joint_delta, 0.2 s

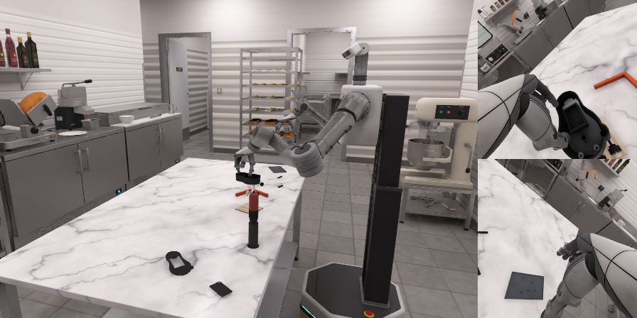R joints -1 47 25 123 54 -91 7, 484 -541 1028, 0 0 -100, 100 6 0, 104, tips 9 -10 133, 25 112 135, 6 113 135, -11 113 131. L joints 27 60 -44 129 36 -66 47, 564 237 961, 1 -3 -100, -94 34 -2, 35, tips 13 -15 134, 17 -86 135, 7 -47 80, -11 -43 71. Torso joints 801. Base. Camera 140 1751 1424, 28 -93 -24, -96 -29 0

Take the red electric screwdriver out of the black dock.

Rt500500500i500500500m500500500r500500500 L507509507503517498497499t500500500i500500500m500500500r500500500
